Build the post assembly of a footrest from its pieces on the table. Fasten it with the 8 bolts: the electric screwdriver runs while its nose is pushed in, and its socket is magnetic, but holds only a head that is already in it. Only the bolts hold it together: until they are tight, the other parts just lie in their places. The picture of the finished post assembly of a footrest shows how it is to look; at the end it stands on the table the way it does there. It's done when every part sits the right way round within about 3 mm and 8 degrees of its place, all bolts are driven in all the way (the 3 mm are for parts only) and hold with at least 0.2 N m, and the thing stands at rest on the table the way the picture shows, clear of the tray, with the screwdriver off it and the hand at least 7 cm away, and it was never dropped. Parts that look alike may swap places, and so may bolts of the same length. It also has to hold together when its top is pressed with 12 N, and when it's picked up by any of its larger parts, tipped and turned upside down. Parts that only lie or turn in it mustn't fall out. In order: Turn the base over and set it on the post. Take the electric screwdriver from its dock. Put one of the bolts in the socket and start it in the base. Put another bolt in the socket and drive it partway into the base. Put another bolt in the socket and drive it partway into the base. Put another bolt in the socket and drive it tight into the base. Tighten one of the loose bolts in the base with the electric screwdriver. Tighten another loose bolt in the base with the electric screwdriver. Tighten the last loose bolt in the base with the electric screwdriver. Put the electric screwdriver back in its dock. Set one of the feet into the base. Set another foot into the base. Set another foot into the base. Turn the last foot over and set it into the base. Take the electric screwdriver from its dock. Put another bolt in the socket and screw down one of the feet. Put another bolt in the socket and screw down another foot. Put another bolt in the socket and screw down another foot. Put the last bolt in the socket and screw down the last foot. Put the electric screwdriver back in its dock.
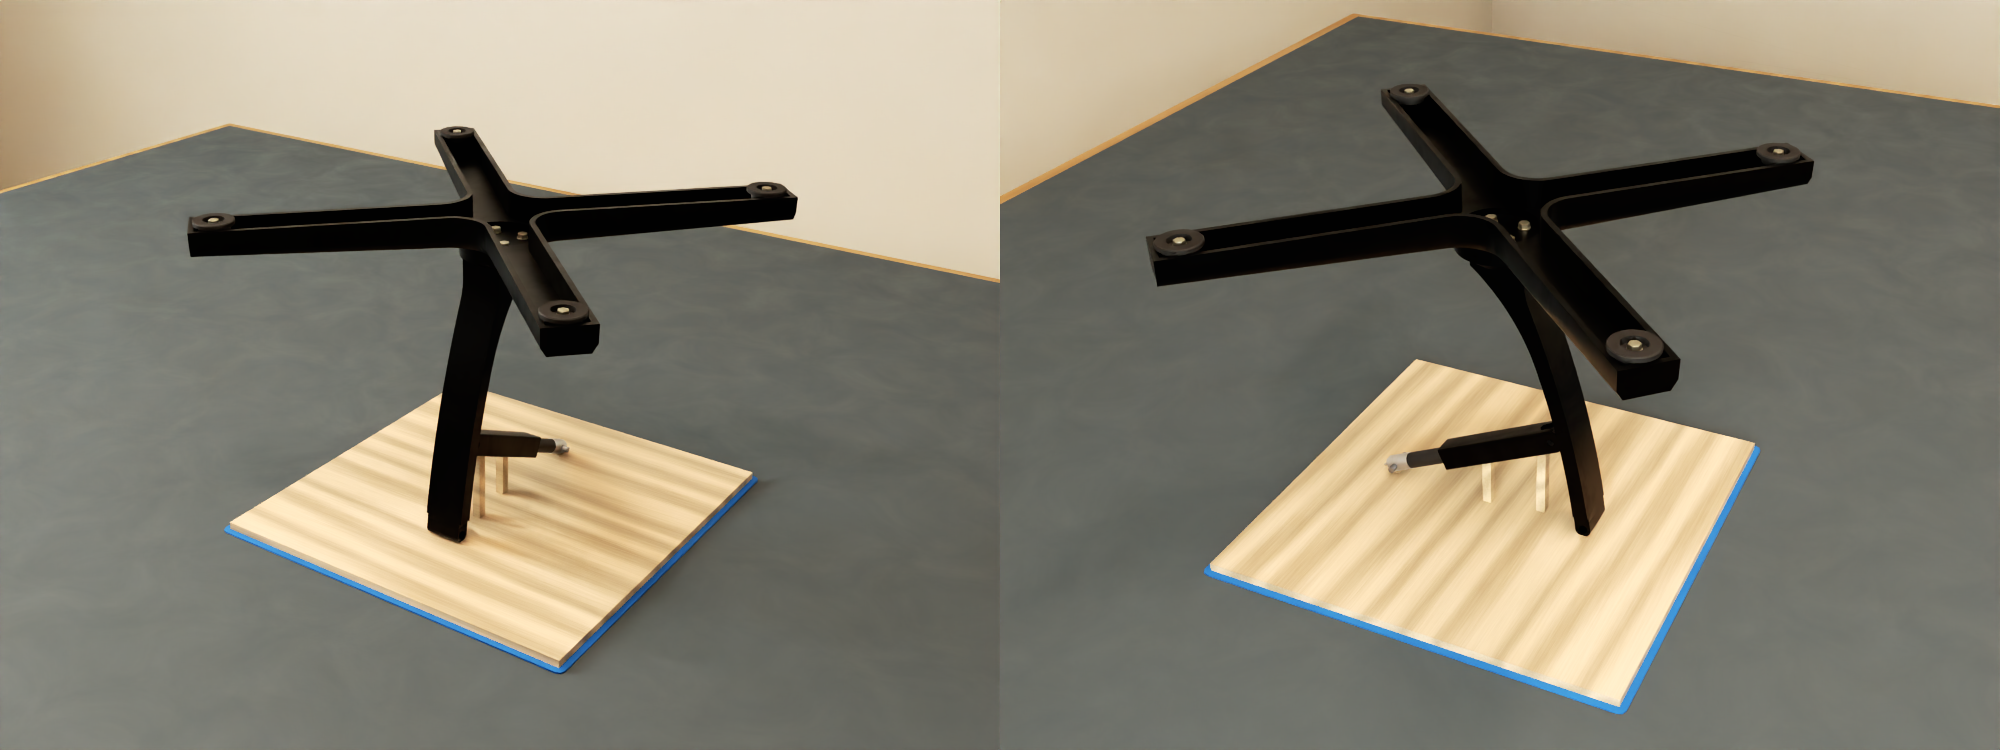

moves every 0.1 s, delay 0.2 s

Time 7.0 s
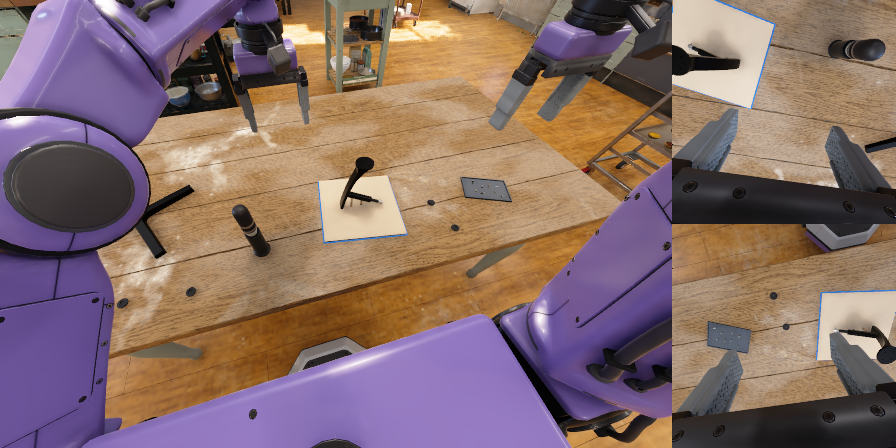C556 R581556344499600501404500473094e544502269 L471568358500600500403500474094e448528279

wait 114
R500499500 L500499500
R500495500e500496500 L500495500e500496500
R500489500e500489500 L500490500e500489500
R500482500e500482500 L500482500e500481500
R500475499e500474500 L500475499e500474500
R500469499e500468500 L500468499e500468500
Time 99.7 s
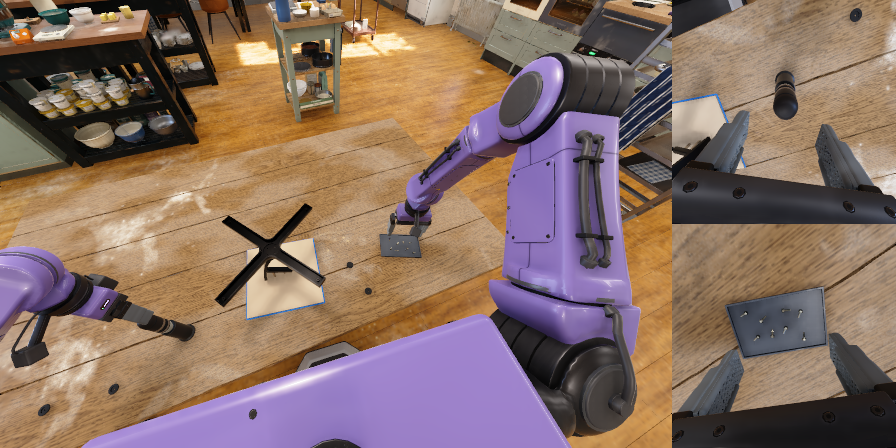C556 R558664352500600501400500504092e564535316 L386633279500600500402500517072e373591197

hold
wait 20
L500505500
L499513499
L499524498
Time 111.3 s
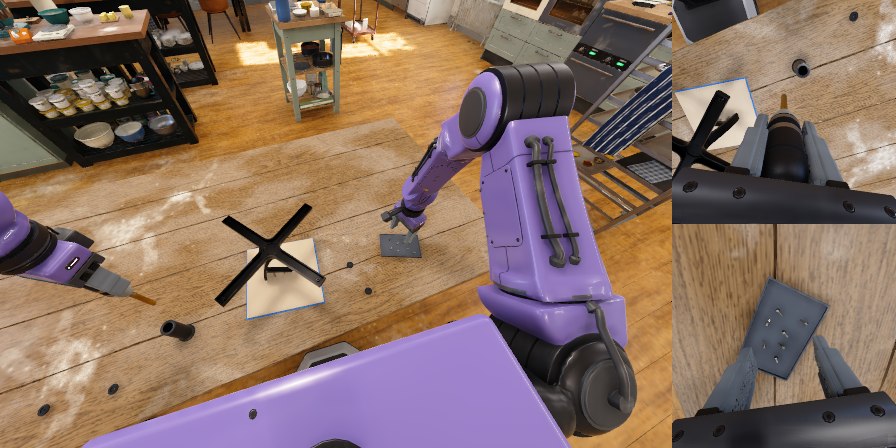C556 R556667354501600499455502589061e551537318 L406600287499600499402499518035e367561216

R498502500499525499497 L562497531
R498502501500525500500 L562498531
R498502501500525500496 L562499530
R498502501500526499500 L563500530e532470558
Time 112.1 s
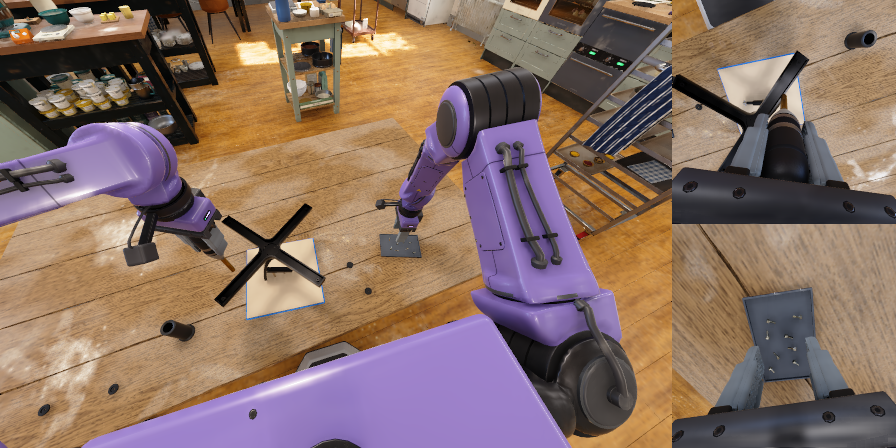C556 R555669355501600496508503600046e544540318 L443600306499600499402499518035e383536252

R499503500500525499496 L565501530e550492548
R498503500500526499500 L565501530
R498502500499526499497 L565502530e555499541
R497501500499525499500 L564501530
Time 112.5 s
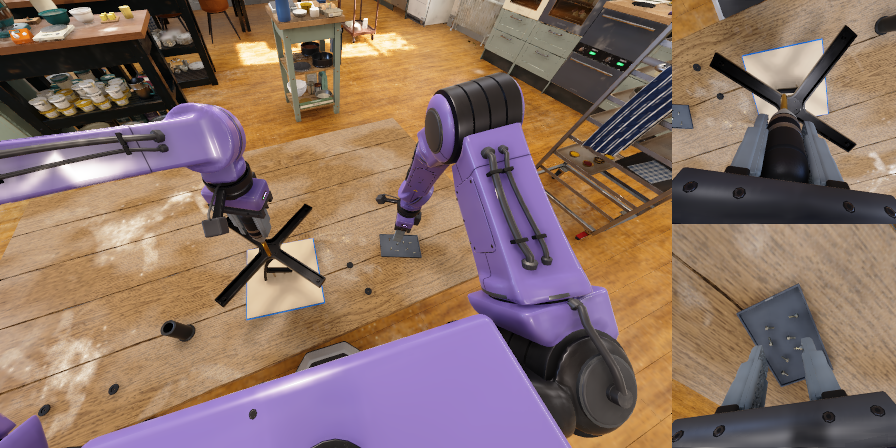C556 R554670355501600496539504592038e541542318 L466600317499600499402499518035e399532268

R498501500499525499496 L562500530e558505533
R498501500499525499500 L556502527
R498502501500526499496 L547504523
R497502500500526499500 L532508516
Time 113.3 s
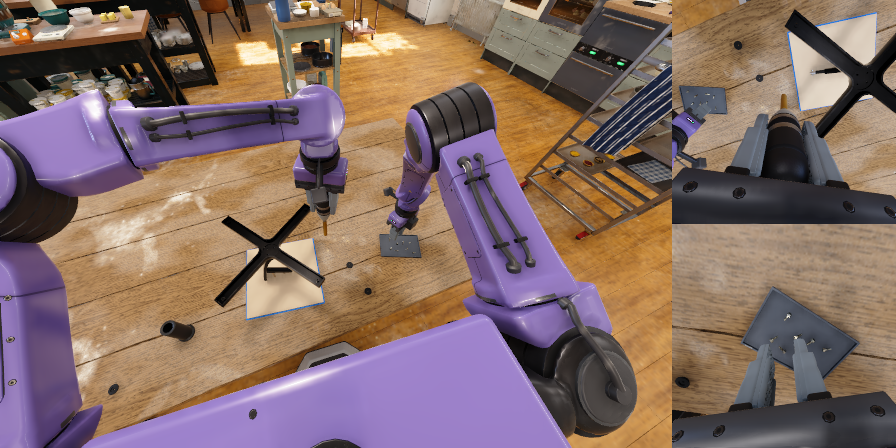C556 R553671355500600494582503557023e535545318 L494604330499600500402500518035e426535283

R498502500499526499497
R499502501500526499500
R499502501500525499496
R498503501499525498500
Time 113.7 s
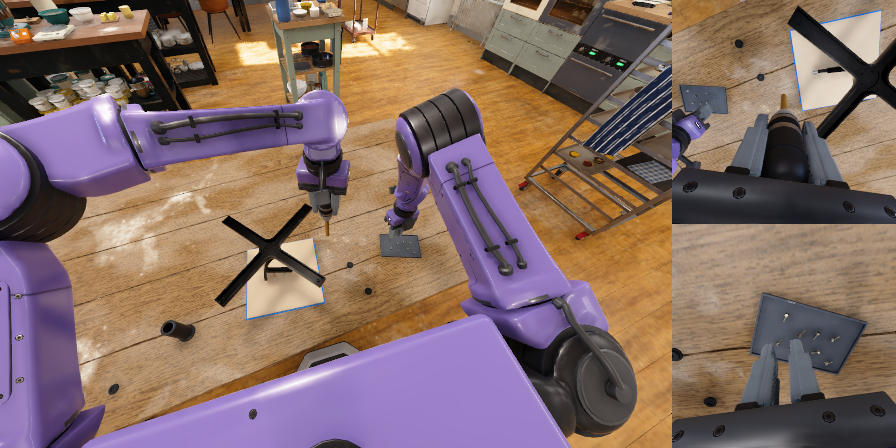C556 R553671355500600493595502530016e532546317 L494604331500600500402500518035e426535283

R497505500499525498497
R498514500499524498500
R498522500500521499500
R499527500500515499500
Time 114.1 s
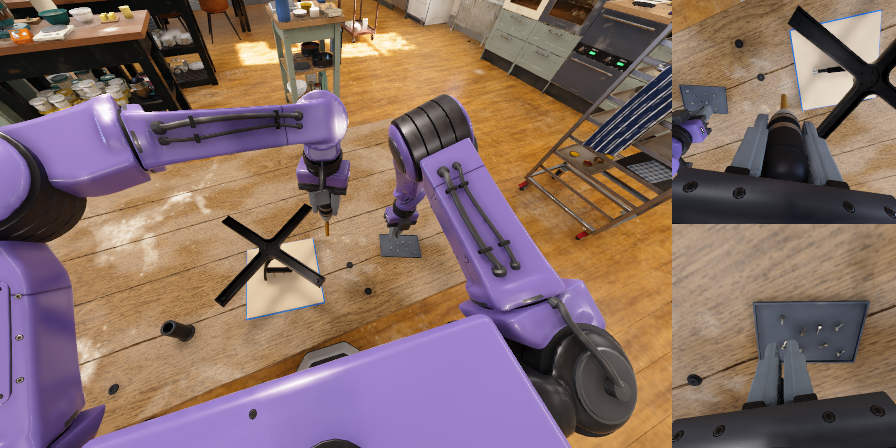C556 R552673355500600492600501503008e530549317 L494604331500600500402500518035e426535283

R500526500
R500521500
R500515500
hold
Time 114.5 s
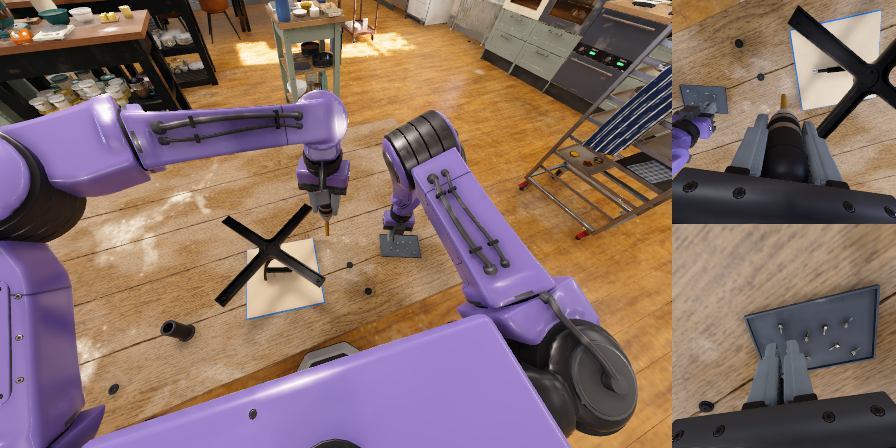C556 R552682355499600491599500490008e530556320 L494604331500600500402500518035e426535283

R500504500
hold
hold
hold
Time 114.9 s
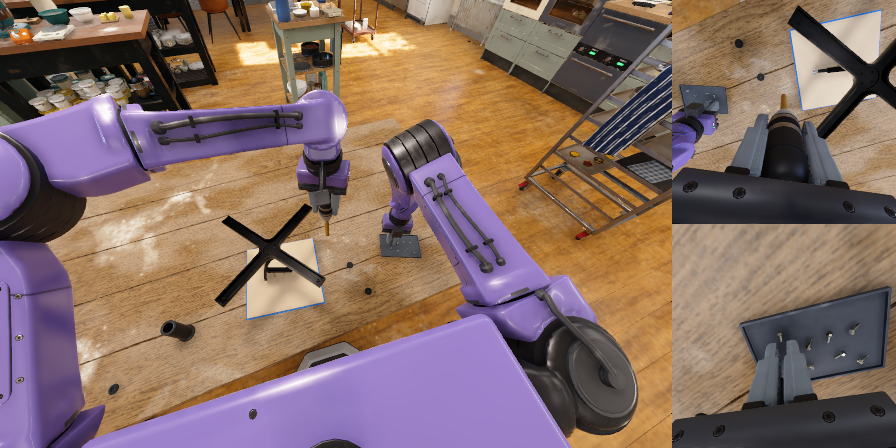C556 R552684355499600492599500490008e531558320 L494604331500600500402500518035e426535283

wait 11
R500500499500501500500
R500501500500504500500
R499503501500507500500
R499505501500507500500
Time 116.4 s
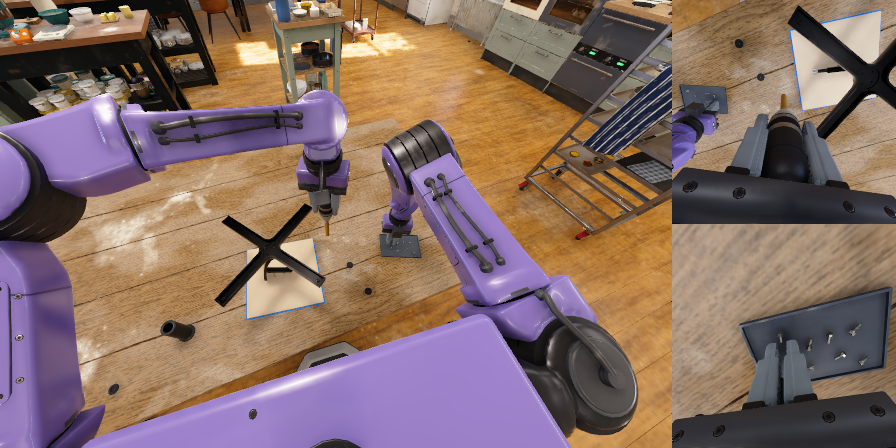C556 R552684355499600492599500488008e531558320 L494604331500600500402500518035e426535283

R500506500 L500499500
R500506500
R500505500
R499504500
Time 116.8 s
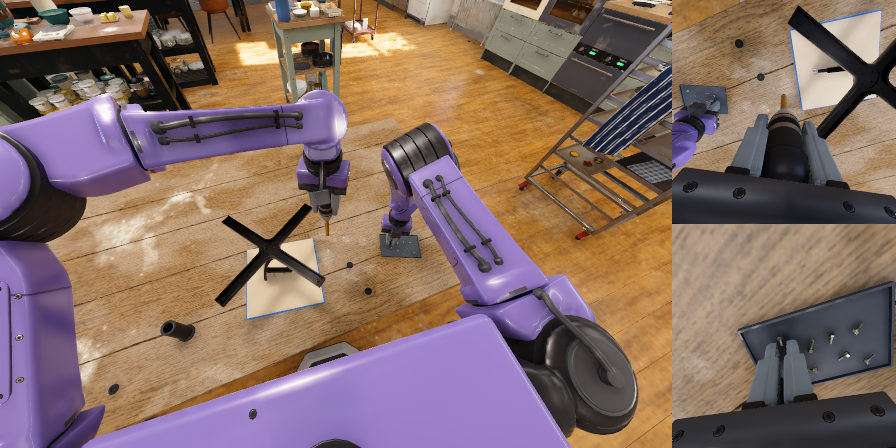C556 R552686355499600492599500483008e531560321 L494604331500600500402500518035e426535283

R500504500
R500504500
R500500500
hold
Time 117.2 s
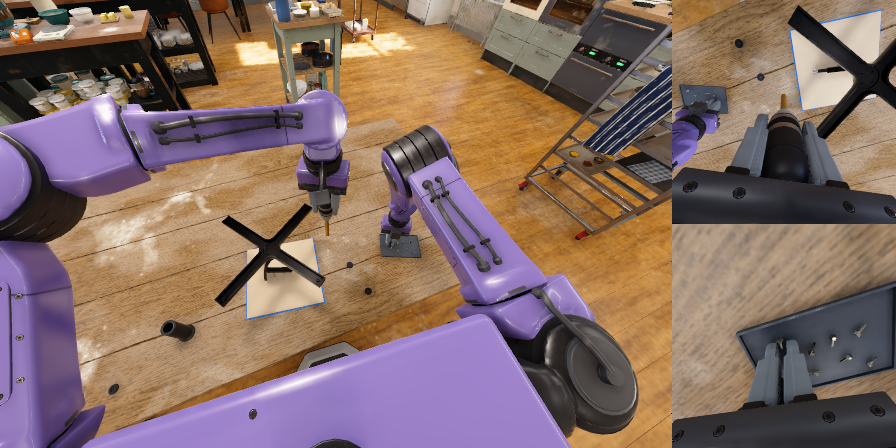C556 R552687356499600492598500483008e531561321 L494604331500600500402500518035e426535283

hold
hold
hold
hold
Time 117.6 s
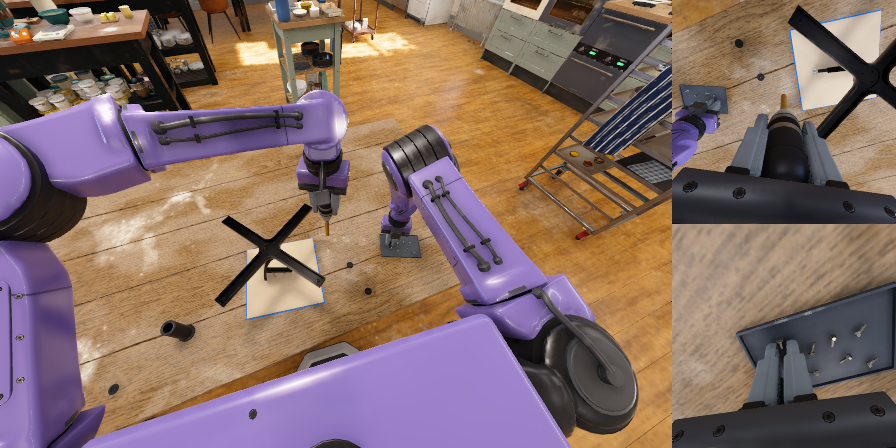C556 R552686356499600492598500483008e531560321 L494604331500600500402500518035e426535283

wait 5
R500501500500500500491
hold
hold
hold
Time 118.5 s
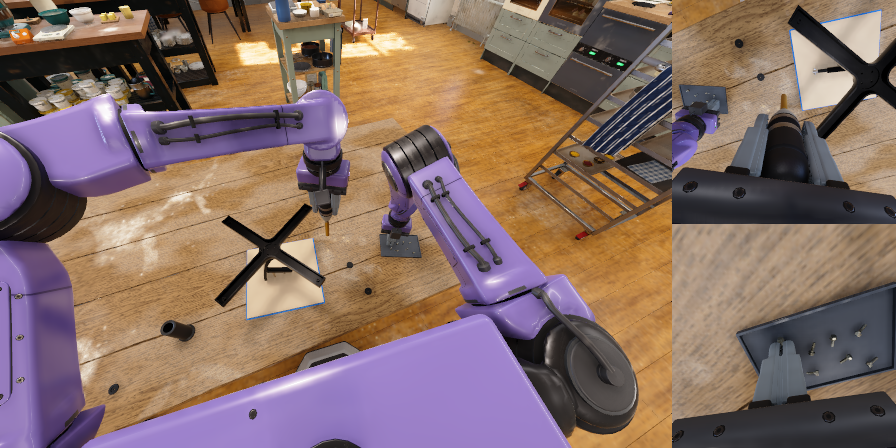C556 R552687356499600492599500483001e531560321 L494604331500600500402500518035e426535283

hold
hold
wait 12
R499494500
R499483500
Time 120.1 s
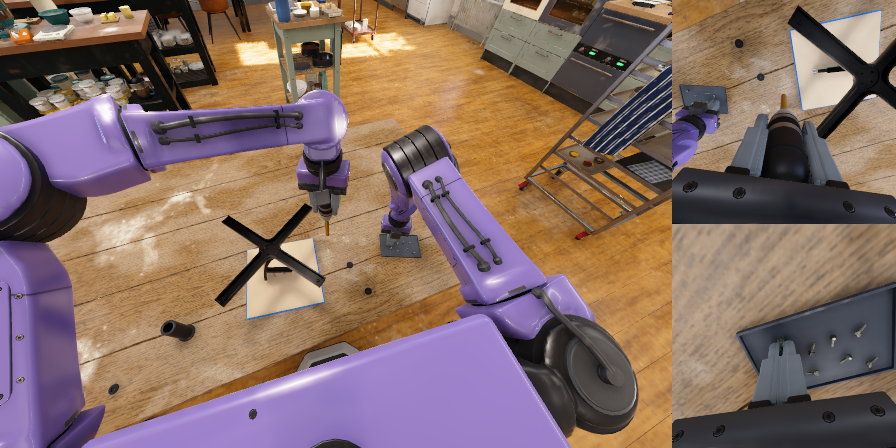C556 R552686356499600492598500483002e531560321 L494604331500600500402500518035e426535283

R494474498500496503500
R487472494500490508500
R479479491500485512500
R474489489501482515500
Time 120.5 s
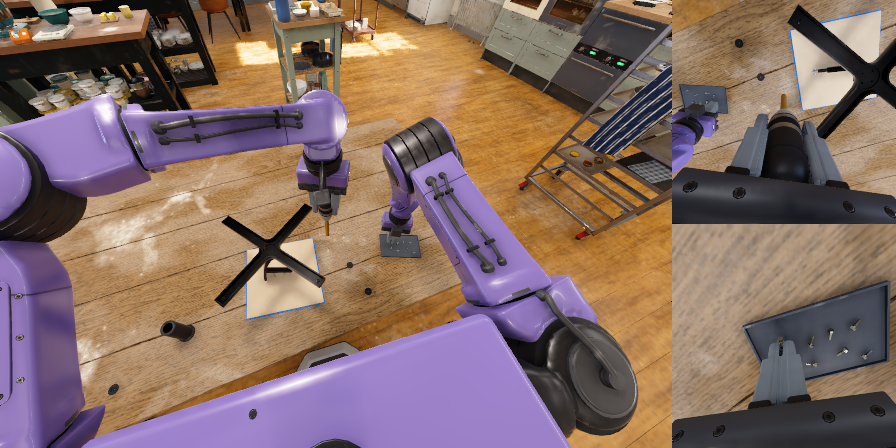C556 R550680355496600492599503486002e532554320 L494604331500600500402500518035e426535283

R472496489502481516500
R471500489503480516500
R471500490504480516500
R471499490504480516500
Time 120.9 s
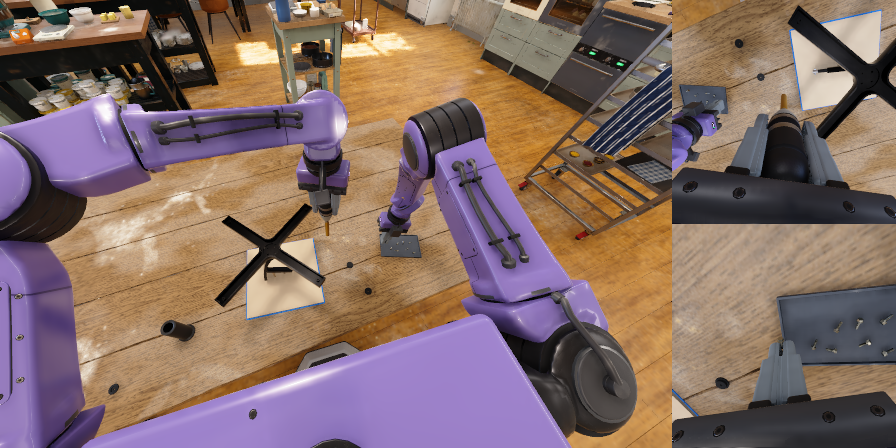C556 R541678352480598491597521510002e539549320 L494604331500600500402500518035e426535283

R471498490505481516500
R472498490506481516500
R472498490507482516500
R472497490507482516500
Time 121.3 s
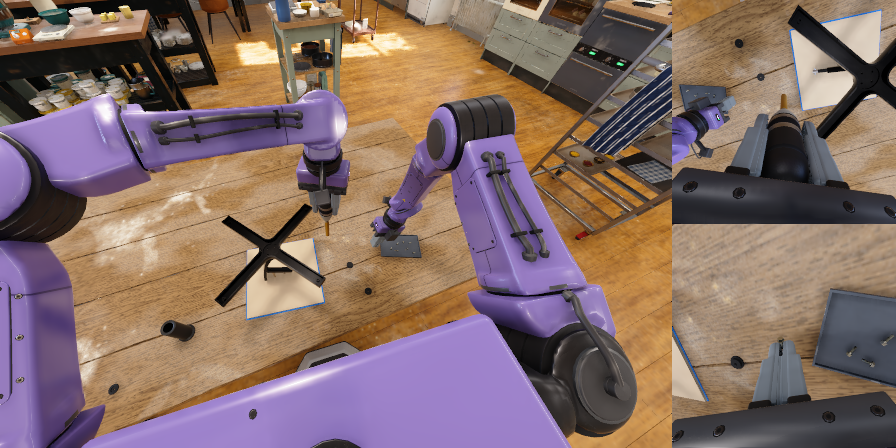C556 R532678349467594491589534529002e549548322 L494604331500600500402500518035e426535283

R473496489508482517500e529506503
R473494489509482517500
R474493489510483517500
R475492489510484516500
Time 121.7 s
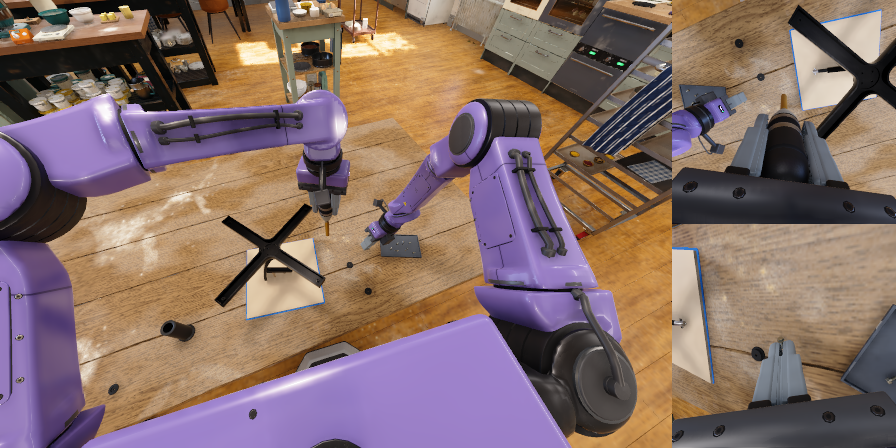C556 R522677345451587491572546552002e558550323 L494604331500600500402500518035e426535283

R476492489511484516500
R476491489511484516500
R476490489512485517500
R477489490513485517500
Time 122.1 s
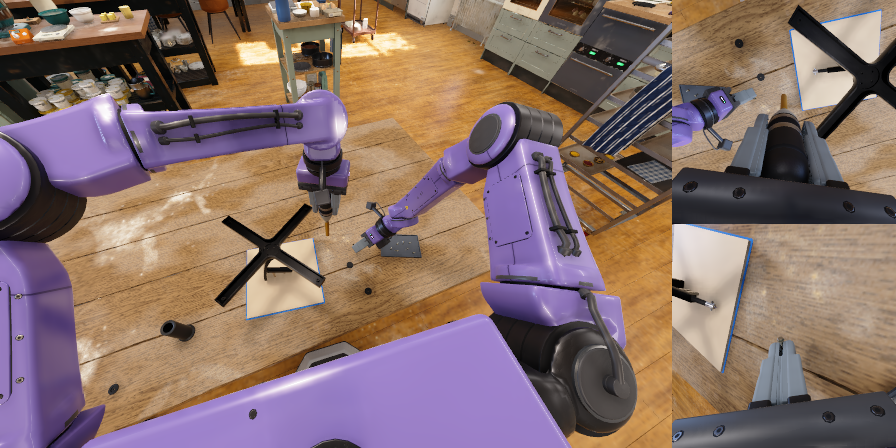C556 R515675342440579490555550567002e567553323 L494604331500600500402500518035e426535283

R479489490514486517500
R480488491514486516500
R481487490515487516500
R482485490515488516500
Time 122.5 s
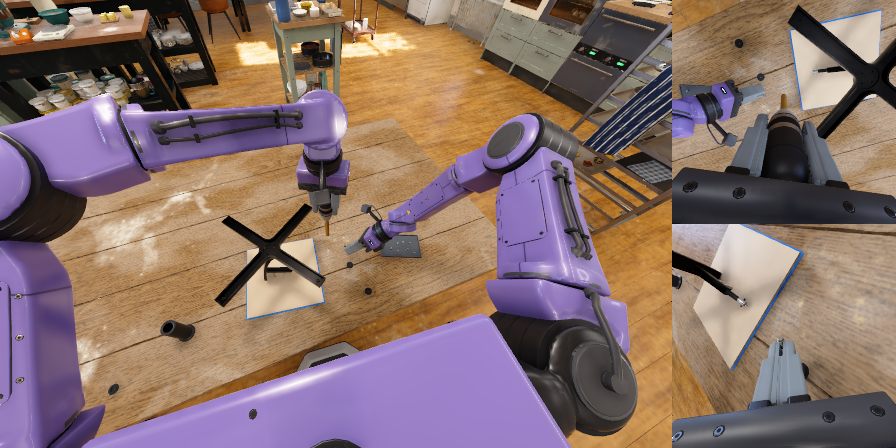C556 R507671339426567490531546583002e576558323 L494604331500600500402500518035e426535283

R482485490515488516500
R483484490516489517500
R484484490517490517500
R484484490517491517500
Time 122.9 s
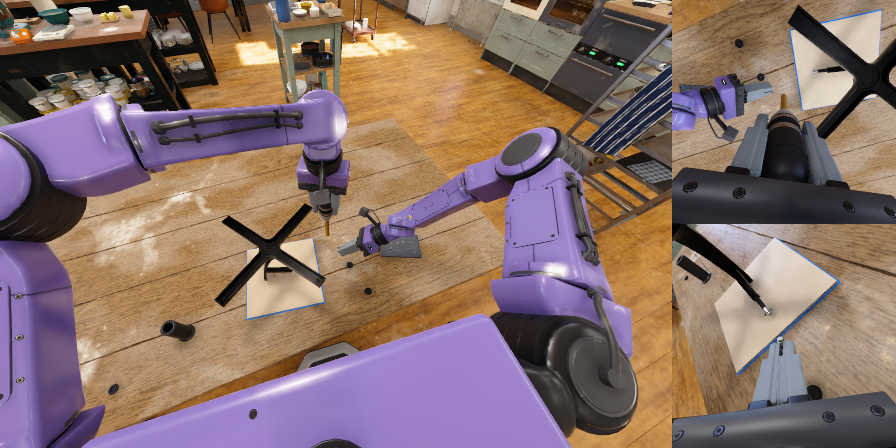C556 R501666336417555491512534593002e583563321 L494604331500600500402500518035e426535283

R485484490517491516500
R486484490518491516500
R488485490517493515500 L500507500
R490486492515494514500 L499520500
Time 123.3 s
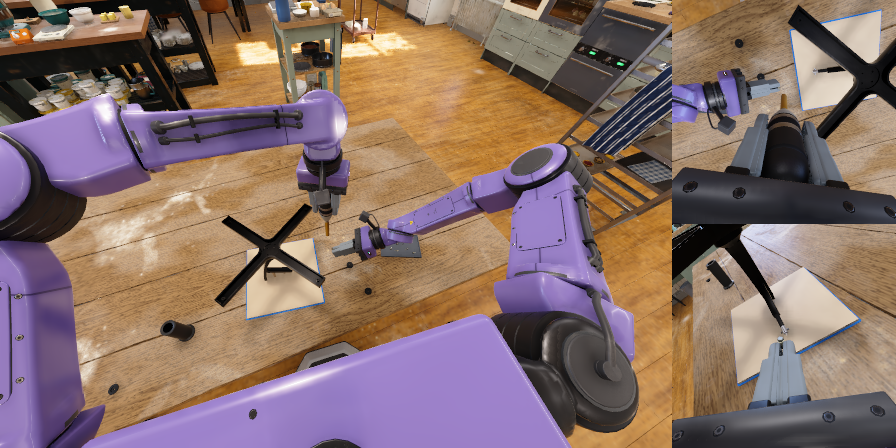C556 R497661333409541491498516599002e589569319 L494604331500600500402500518035e426535283

R493489493512496511500 L500534500
R495492496509497508500 L501542500e500519510
R497494497506498506500 L500537500
L500523500
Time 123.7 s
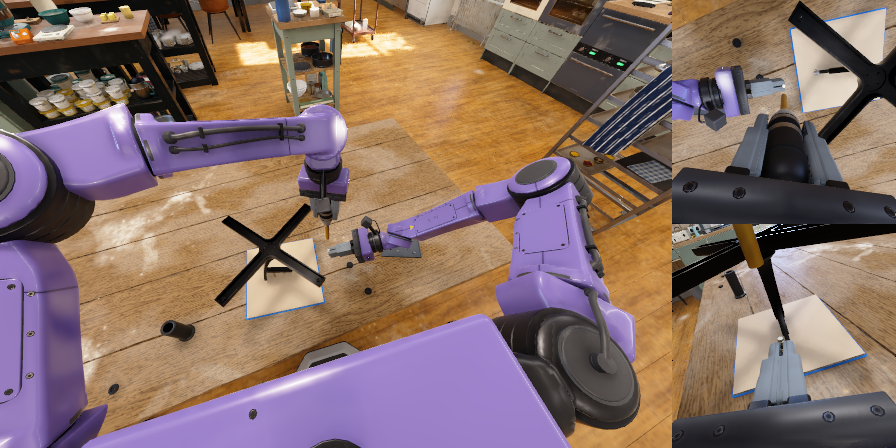C556 R494657331405531492492502600002e593574317 L494615331499600500402500518035e426538285

hold
L500503499
hold
hold
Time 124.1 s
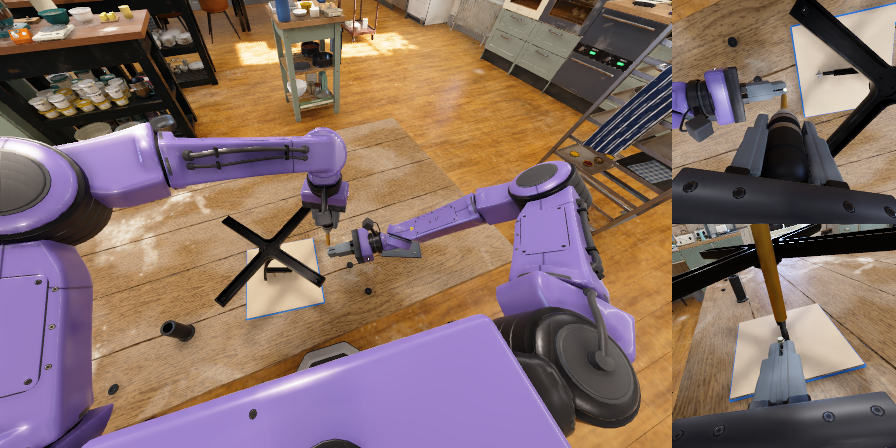C556 R494657331405529492491500600002e593575317 L494619331500600500402500518035e426541286

hold
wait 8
L499503498
L499508496
L498511495
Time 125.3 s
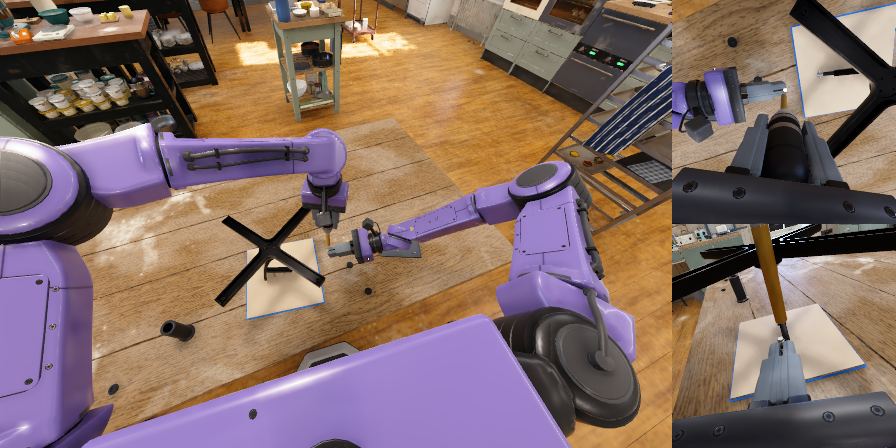C556 R494657331405529491491500600002e593575317 L494619331500600500402500518035e426541286

L499511496
L499509497
L499507498
L500505499
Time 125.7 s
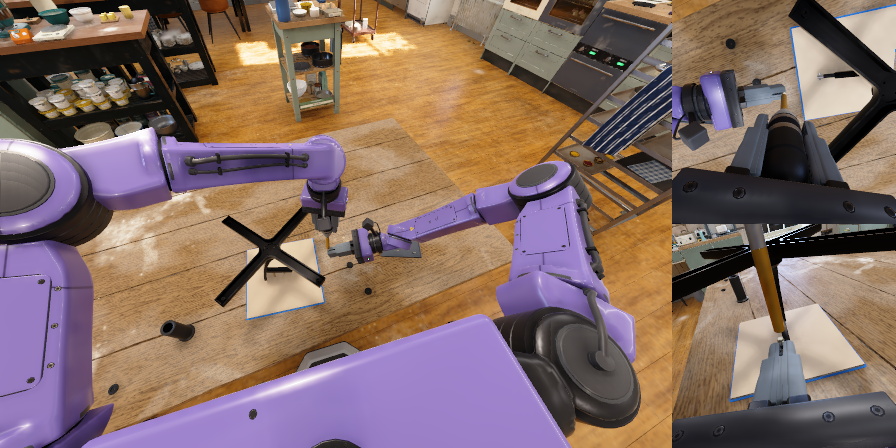C556 R494657331405529491491500600002e593575317 L494623330500600500402500518035e426542287

L500504499
hold
hold
hold
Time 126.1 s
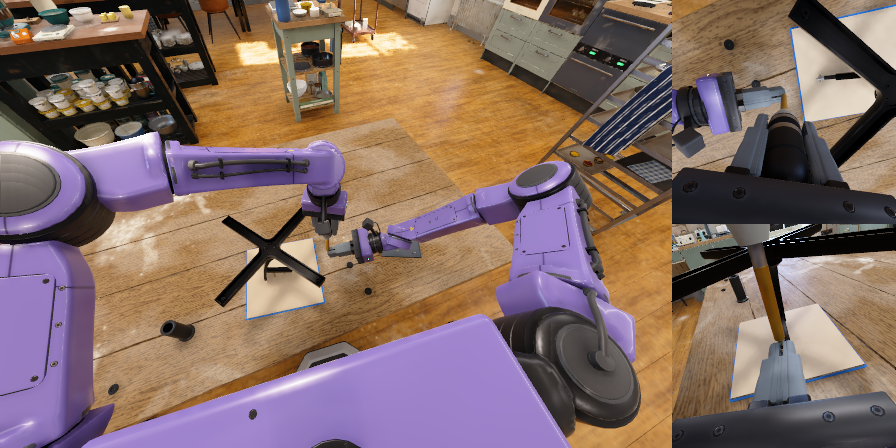C556 R494657331405529492491500600002e593575317 L494625330500600500402500518035e426543287

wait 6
L499501500
L499501500500504500500
L499501500500515500500e495509503
L499501500500527500500
L499501499500535500500
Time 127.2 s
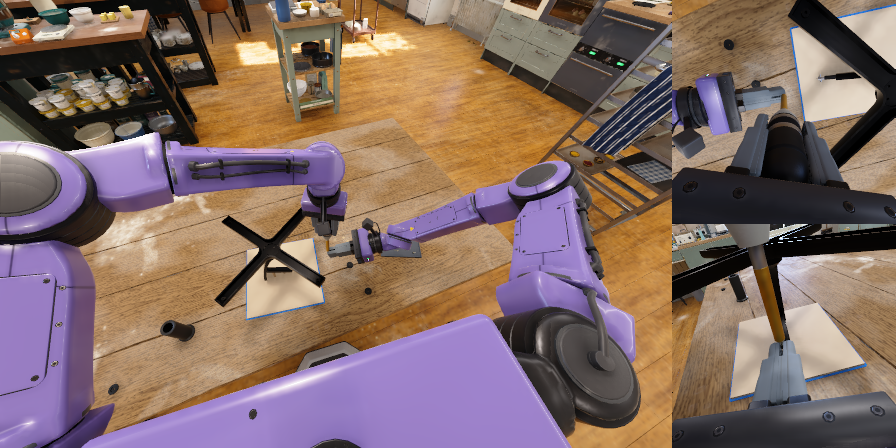C556 R494657331405529492491500600002e593575317 L493625330500600500402500520035e425543287

L499501499500539500500
L500501499500540500500e493517504
L500500500500541500500
L500500500500541500500
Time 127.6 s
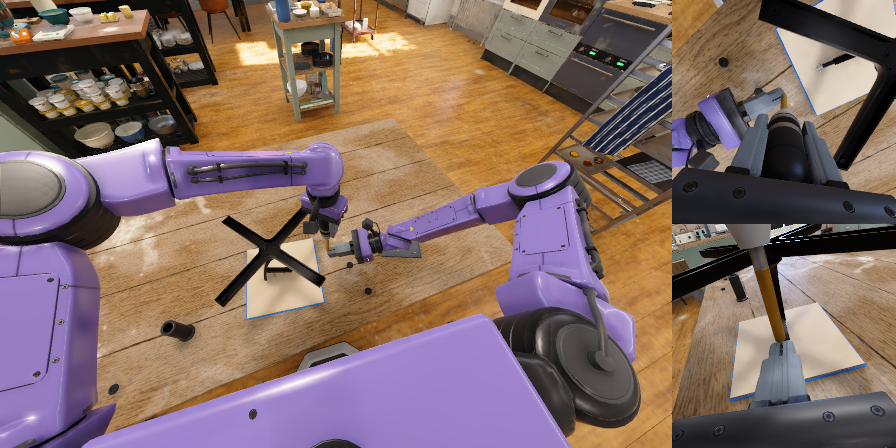C556 R494657331405529491491500600001e593575317 L493625329500600500416500554035e423548288

L500500500500541500500e495517504
L500500500500540500500
L500499499500540500500
L500499500500540500500e496516503
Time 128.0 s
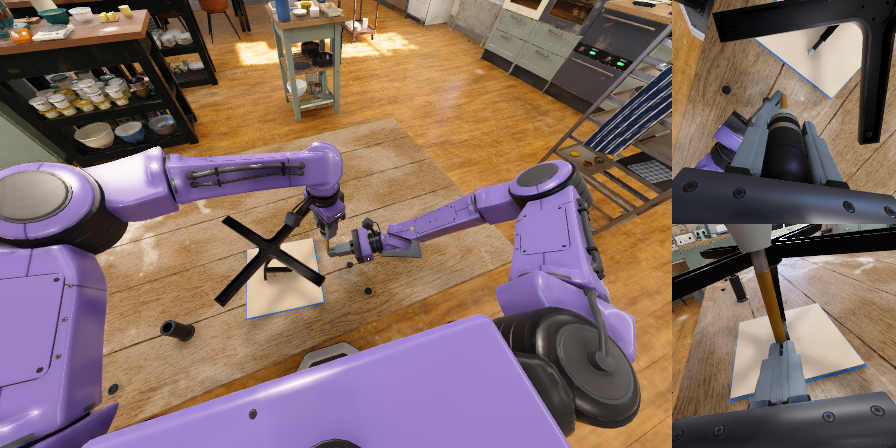C556 R494657331405529491491500600001e593574317 L493625329500600500454500589035e421553289

L500499500500537500500
L500500500500526500500
hold
hold
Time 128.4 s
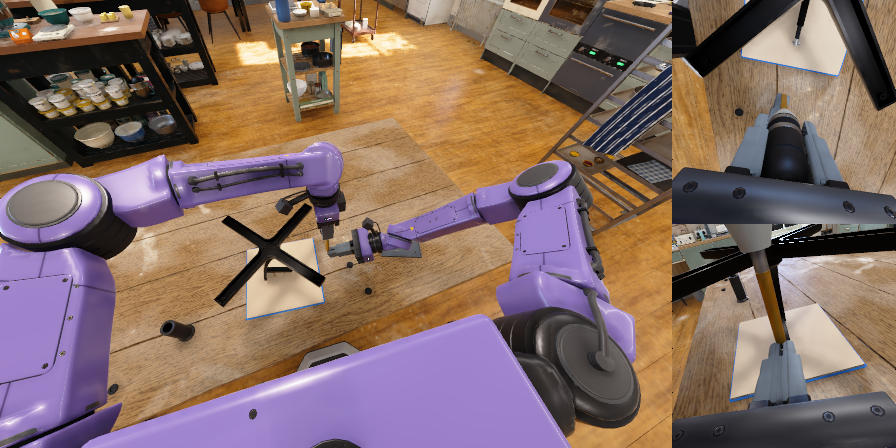C556 R494657331405529492491500600001e593574317 L493625329500600500489500599035e420557290

L500499499
hold
hold
hold
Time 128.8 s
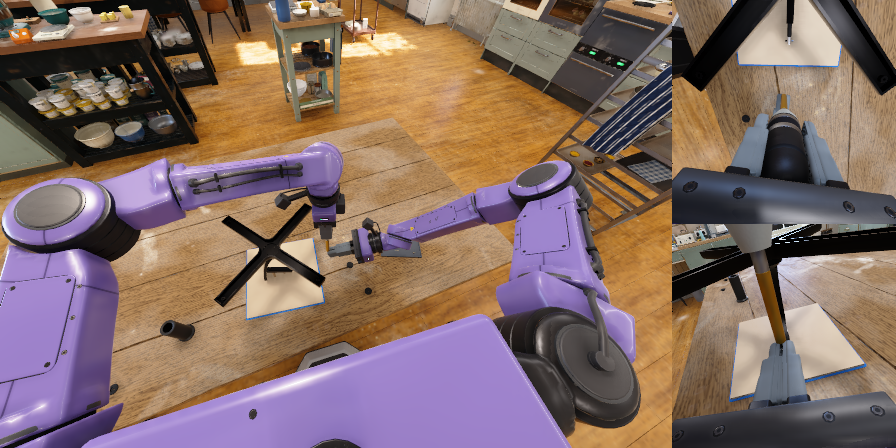C556 R494657331405529492491500600001e593574317 L493625329500600500497500600035e420558290

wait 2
L500500500
L500501500
R500500499500500500515
R500499499500500500512
hold
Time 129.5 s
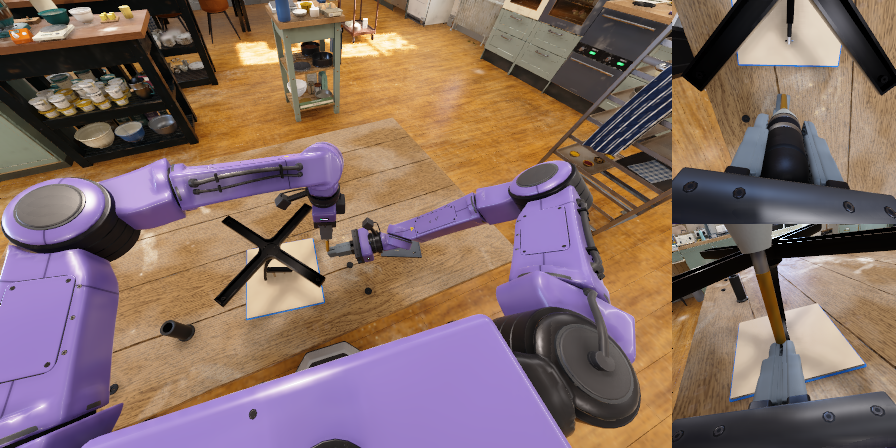C556 R494657331405529492491500600012e593574317 L493625330500600500497500600035e420558290

R500500500
hold
hold
hold
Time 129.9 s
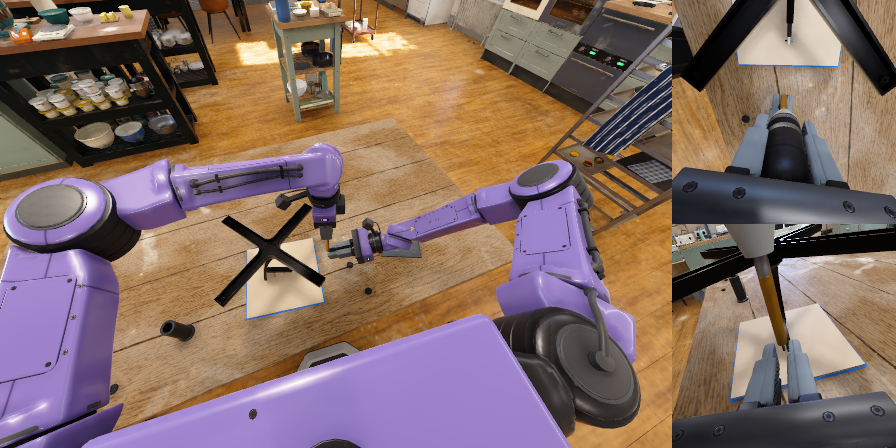C556 R494657331405529492491500600013e593574317 L493626330500600500497500600035e420558290

hold
hold
hold
hold
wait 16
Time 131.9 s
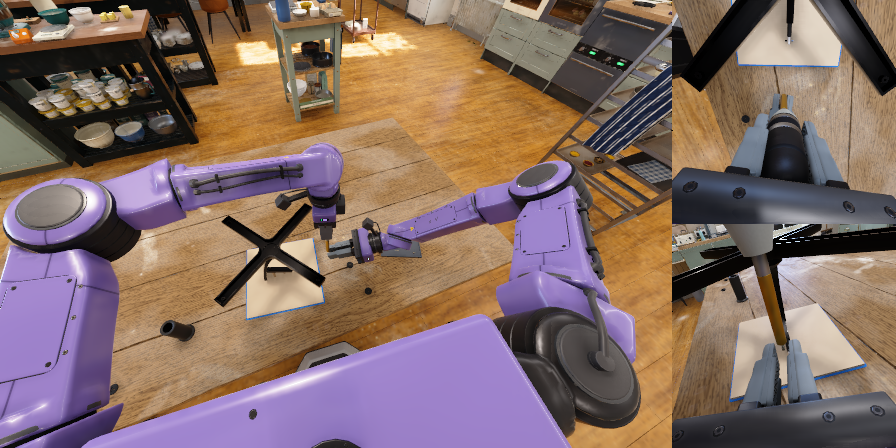C556 R494657331405529492491500600013e593574317 L493626330500600500497500600035e420558290

hold
hold
hold
hold
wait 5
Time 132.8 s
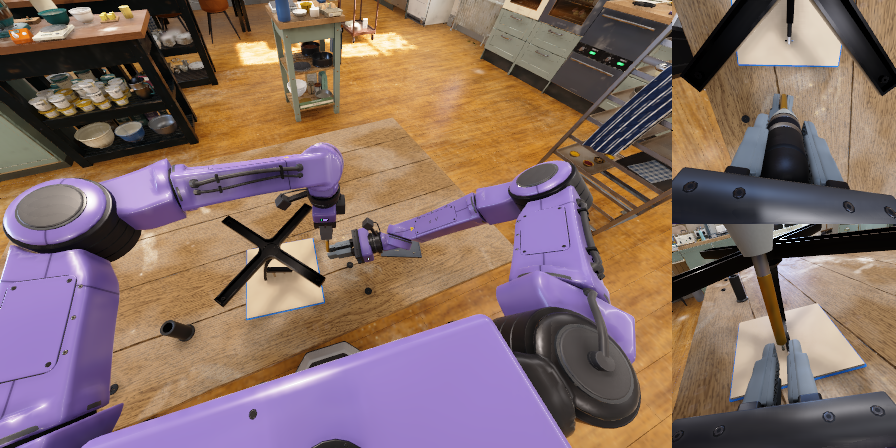C556 R494657331405529492491500600013e593574317 L493626330500600500497500600035e420558290

hold
hold
hold
hold
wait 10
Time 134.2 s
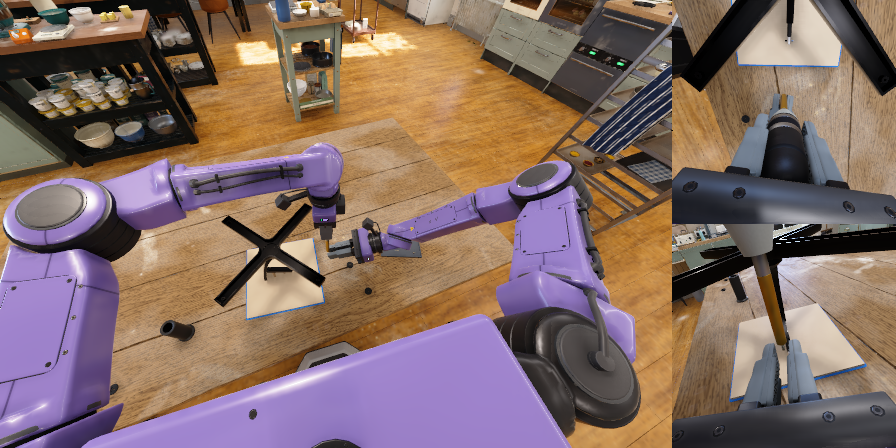C556 R494657331405529492491500600013e593574317 L493626330500600500497500600035e420558290

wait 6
L499498499
L499494499
L500487499
L500472499e500487497
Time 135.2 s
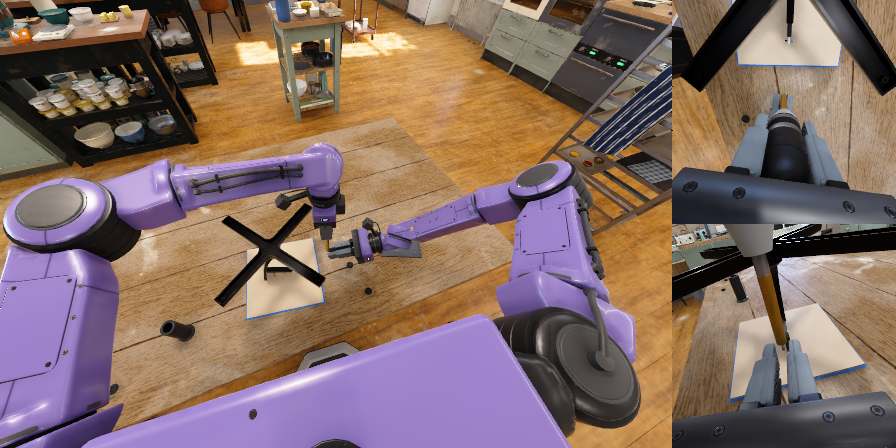C556 R494657331405529492491500600013e593574317 L493626329500600500497500600035e420558290

L500455499
R509498501501500499500 L496444498500498500500
R521497502502500497500 L489441496500494500500e493468488
R530503506504499492500 L479453494500489500500
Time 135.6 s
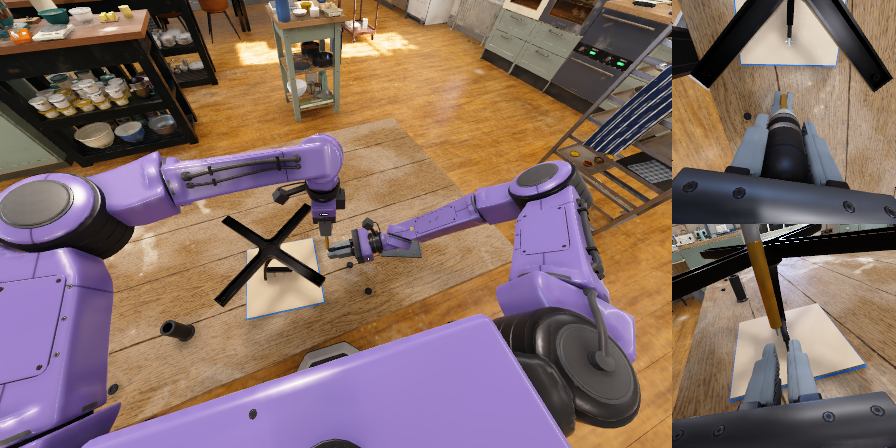C556 R494657331405529491491500600013e594574317 L493616329500600500497500600035e419552288

R532513509507499486503 L470469492500483500500
R530521512509498481500 L463485491500479501500
R529526513510497478496 L458494491500476500500e467489481
R530527514510497477500 L456498491500476500500
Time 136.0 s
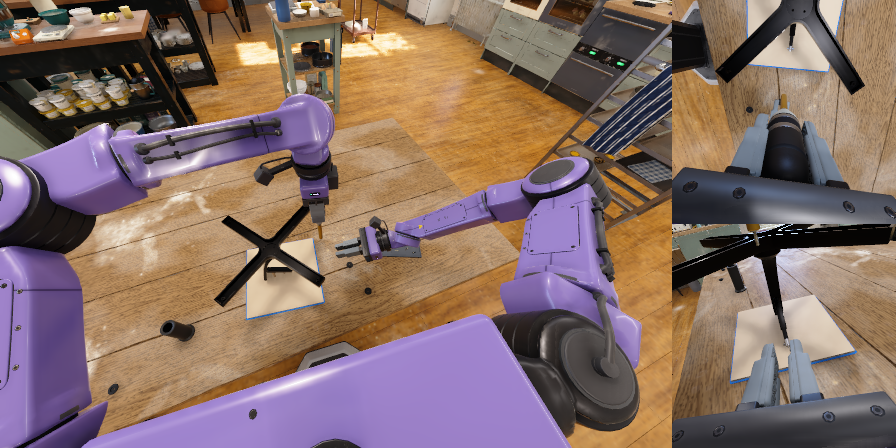C556 R503658333408538493490496599016e596569315 L486603328500600501484499599035e413544284

R532527514510496477500 L457500491499475500500
R534525514510496477500 L457500491499476500500
R536523515510496477500 L458500492499476501500e471495477
R537520516510495476500 L457500492500476500500
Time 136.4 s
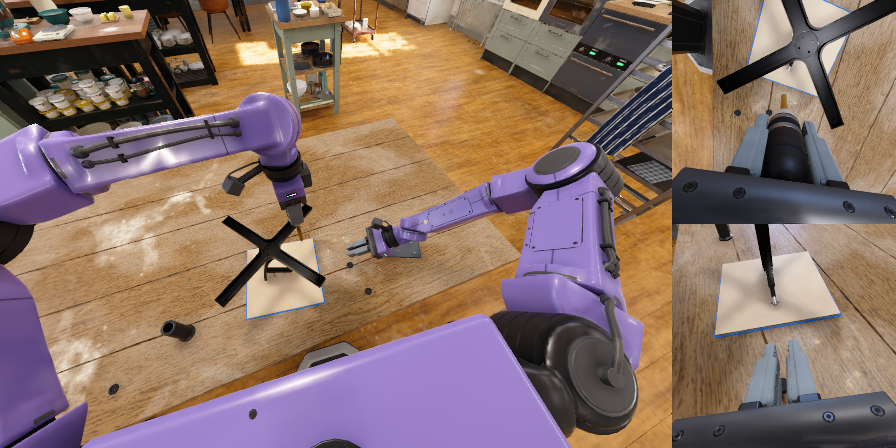C556 R514668337422563495484488598012e593562317 L471603325500600500456500590035e402542277

R539517517509495476503 L457500491500475500500
R541515517509495476500 L459500492500477500500
R543512517509495476495 L464501492500480500500
R545510517508494476500 L474504494500485501500e485502485
